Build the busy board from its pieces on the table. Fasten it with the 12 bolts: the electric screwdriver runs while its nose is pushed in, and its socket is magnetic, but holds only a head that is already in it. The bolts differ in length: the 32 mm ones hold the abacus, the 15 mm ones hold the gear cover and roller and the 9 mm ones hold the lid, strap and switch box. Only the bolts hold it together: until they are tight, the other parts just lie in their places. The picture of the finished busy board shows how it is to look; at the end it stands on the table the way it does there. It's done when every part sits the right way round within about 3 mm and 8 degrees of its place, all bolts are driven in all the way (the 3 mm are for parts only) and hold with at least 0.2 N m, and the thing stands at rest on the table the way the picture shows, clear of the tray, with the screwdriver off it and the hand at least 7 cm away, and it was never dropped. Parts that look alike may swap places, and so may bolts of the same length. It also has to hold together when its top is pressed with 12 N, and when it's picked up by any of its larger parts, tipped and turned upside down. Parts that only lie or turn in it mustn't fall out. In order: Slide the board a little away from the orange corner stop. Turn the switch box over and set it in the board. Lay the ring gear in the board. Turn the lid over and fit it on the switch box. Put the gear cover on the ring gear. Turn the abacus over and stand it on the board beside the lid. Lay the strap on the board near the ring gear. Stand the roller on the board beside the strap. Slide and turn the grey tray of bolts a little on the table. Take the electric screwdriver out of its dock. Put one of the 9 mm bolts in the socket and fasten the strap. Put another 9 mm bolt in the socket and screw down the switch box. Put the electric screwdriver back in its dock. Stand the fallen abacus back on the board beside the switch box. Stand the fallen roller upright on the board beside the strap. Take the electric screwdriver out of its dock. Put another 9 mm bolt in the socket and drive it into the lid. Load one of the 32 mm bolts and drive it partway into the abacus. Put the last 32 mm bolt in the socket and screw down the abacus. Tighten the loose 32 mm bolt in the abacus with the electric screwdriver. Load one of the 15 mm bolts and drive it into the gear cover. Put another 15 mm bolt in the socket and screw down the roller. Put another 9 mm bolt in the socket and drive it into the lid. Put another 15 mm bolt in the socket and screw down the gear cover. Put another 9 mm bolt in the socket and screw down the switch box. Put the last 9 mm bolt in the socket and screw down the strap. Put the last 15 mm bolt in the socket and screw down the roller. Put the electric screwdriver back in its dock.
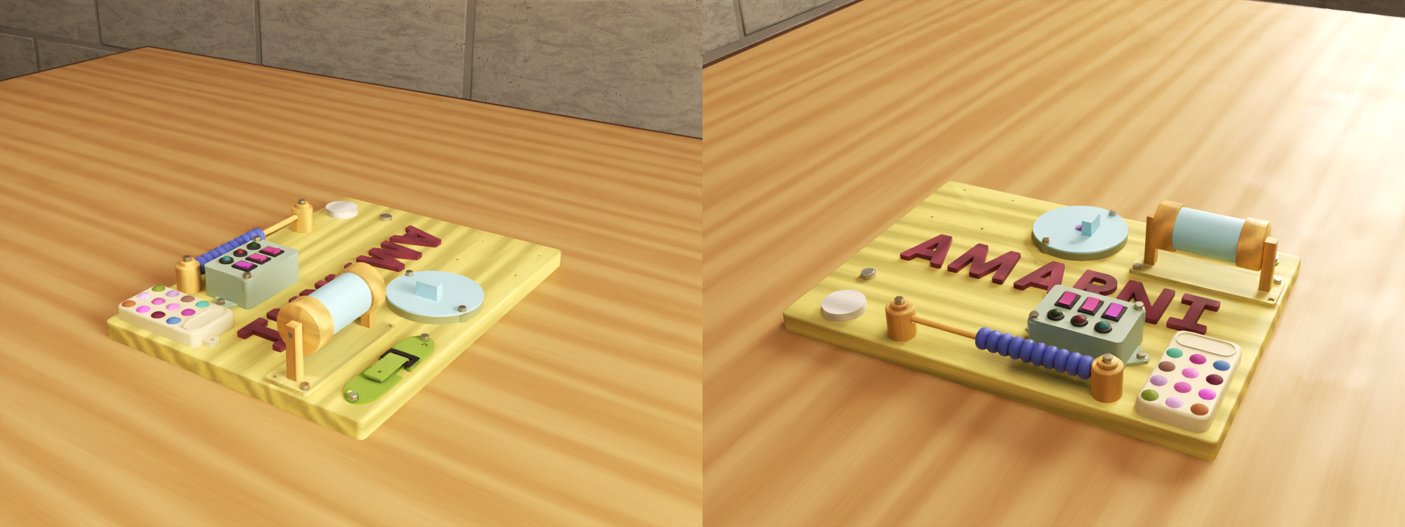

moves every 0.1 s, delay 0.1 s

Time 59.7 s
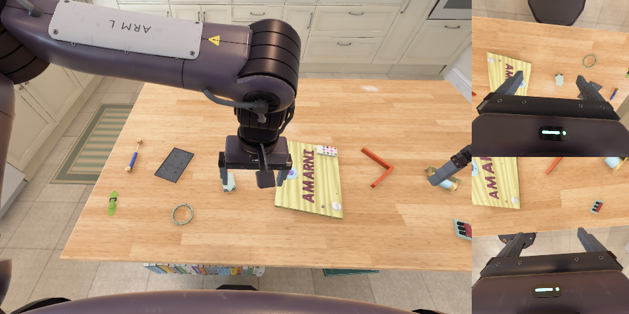C553 R629607313499600501600501497110e630528241 L513606313500600500400500504110e440523308 E502553

R499499498 L499499499
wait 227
E500502
E498514
E495531
E493540
E494532
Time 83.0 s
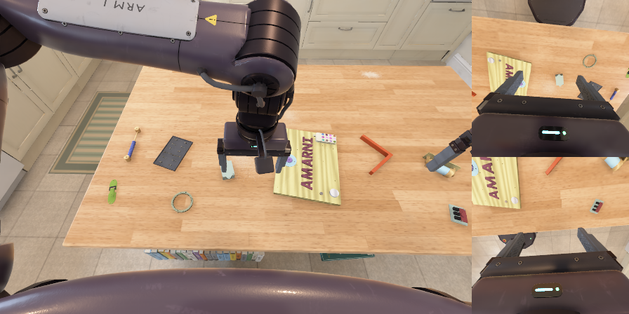C557 R629606316499600501600501498110e630527244 L512605315500600500400500502110e440521309 E501557

hold
hold
hold
hold
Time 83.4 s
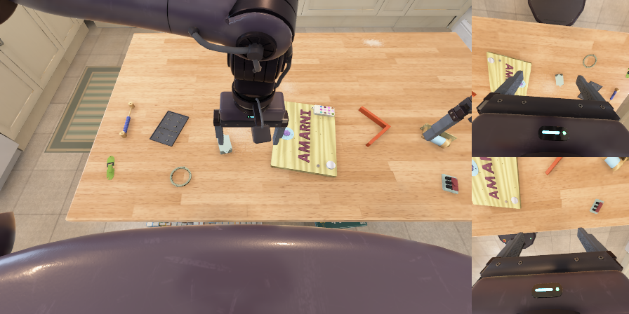C562 R627604319499600501600501500110e630526247 L511604316500600500400500501110e438520309 E500562

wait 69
B500497500
B501491500
B502483500
B502475500
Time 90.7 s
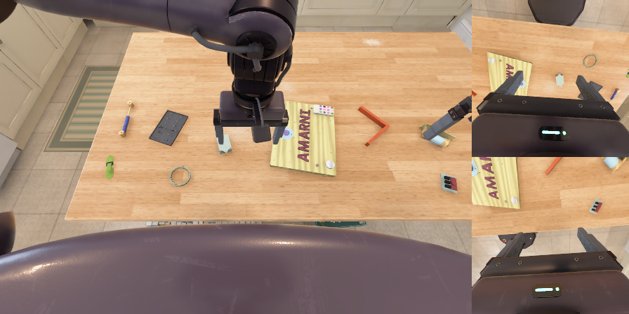C562 R628604319500600501600500500110e631526247 L511604316500600500400500501110e440520309 E500562

L502500499 B503467499
B504461499
B504456499
B504451500
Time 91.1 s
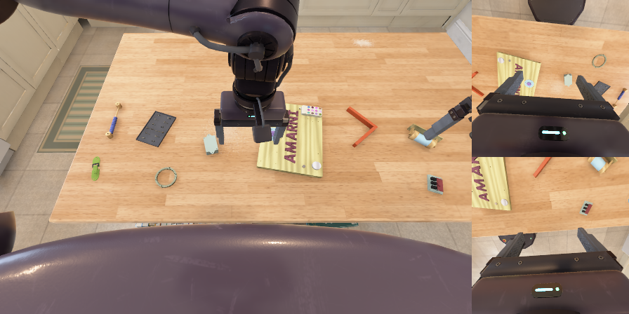C562 R628604319499600501600501500110e631526247 L511604316500600500400500501110e439520309 E500562

B505448500
B505446499
B505446499
B505446500
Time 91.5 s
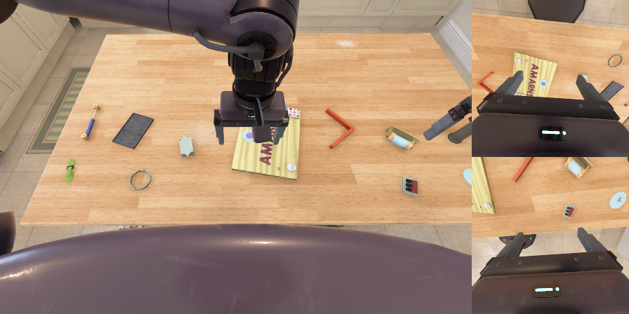C562 R627604319499600501600501500110e630526247 L511604316500600500400500501110e439520309 E500562

B505448500
B505451499
B504455499
B504460499
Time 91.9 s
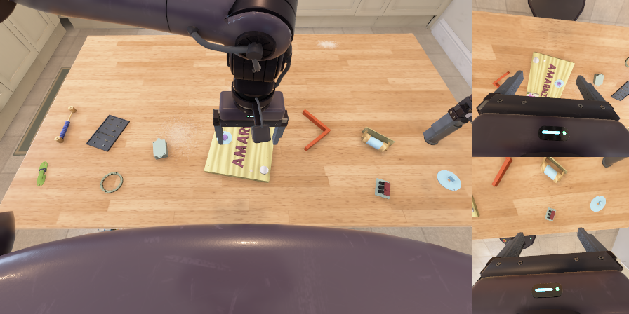C562 R627605319499600501600501500110e630526247 L510604316500600500400500501110e438520309 E500562

B503467500
B502474500
B502482500
B501490500
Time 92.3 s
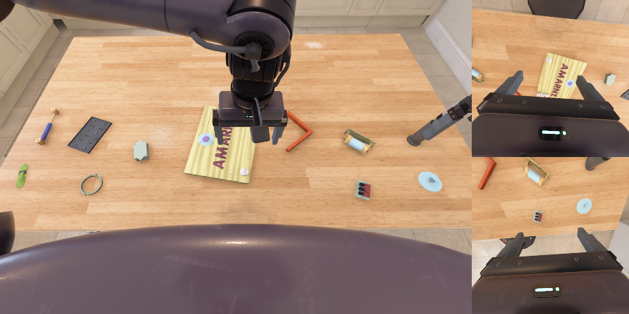C562 R626605319499600501600501500110e629526247 L510604316499600500400499501110e437520308 E500562

hold
hold
hold
hold
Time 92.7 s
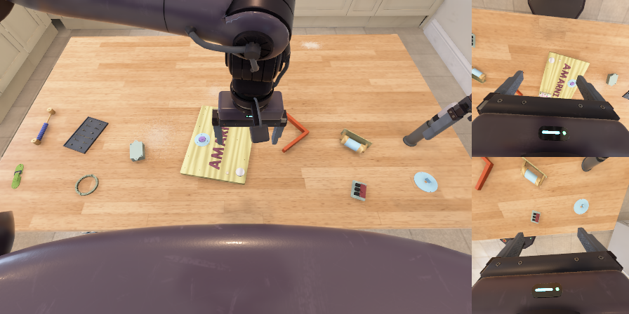C562 R627604319499600501600501500110e630526247 L510604316500600500400500501110e438520309 E500562

hold
hold
hold
hold
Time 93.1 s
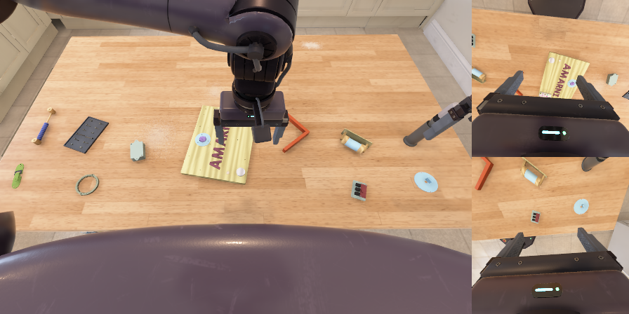C562 R627605319499600501600501500110e630526247 L511604316500600500400500501110e438520309 E500562

hold
hold
hold
hold
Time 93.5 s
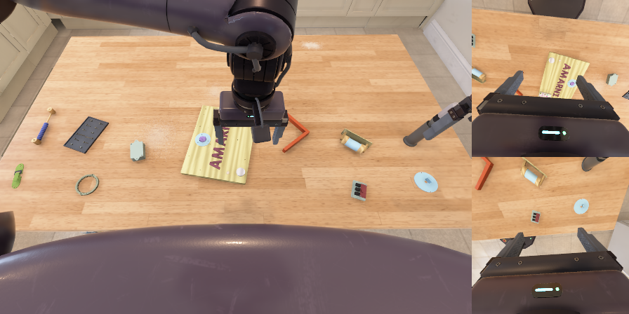C562 R627604319499600501600501500110e630526247 L510604316500600500400500501110e438520309 E500562

hold
hold
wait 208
B500501500
B500509500
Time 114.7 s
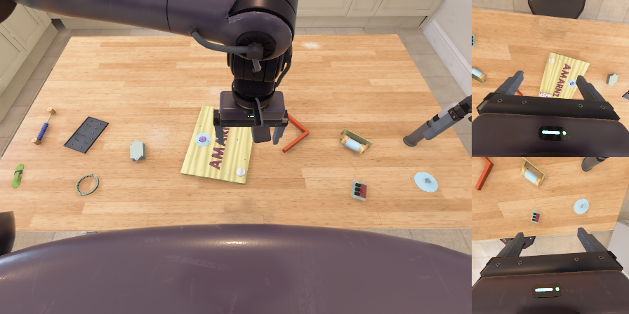C562 R627604319499600501600501500110e630526247 L510604316500600500400500501110e438520309 E500562

B500524500
B500539500
B500549500
B500552500
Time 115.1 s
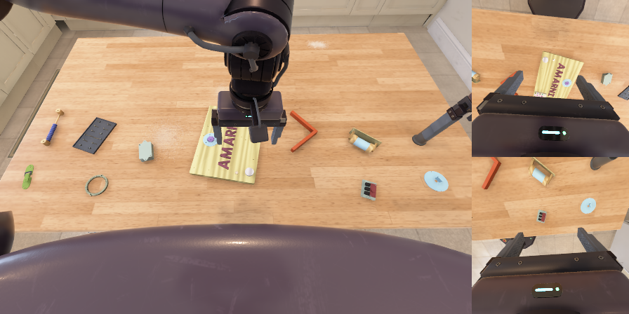C562 R625605319499600501600501500110e630526247 L509604316499600500400499501110e438520309 E500562

B500547500
B499536500
B499521500
hold
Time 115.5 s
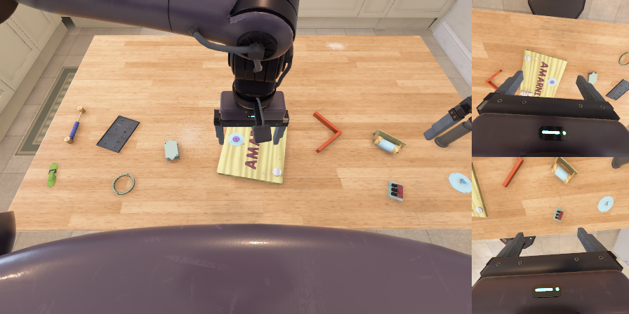C562 R628604319500600501600500500110e634526247 L512604316500600500400500501110e443520309 E500562

hold
hold
hold
hold
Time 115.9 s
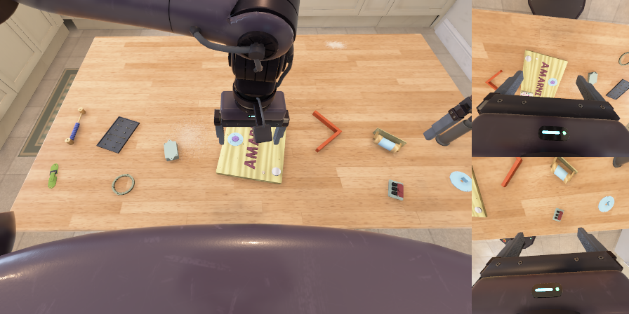C562 R627605319499600501600501500110e629526247 L510604316499600500400499501110e438520309 E500562

hold
hold
hold
hold
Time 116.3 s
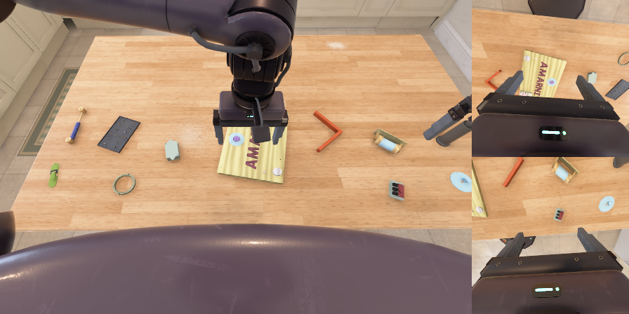C562 R627604319500600501600500500110e631526247 L511604316500600500400500501110e439520309 E500562

hold
hold
hold
hold
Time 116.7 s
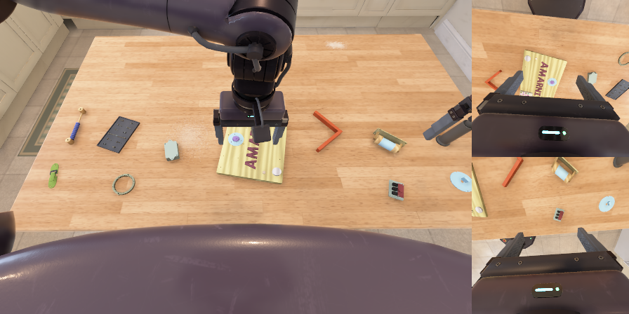C562 R627605319499600501600501500110e630526247 L510604316500600500400500501110e438520309 E500562

hold
hold
hold
hold
hold
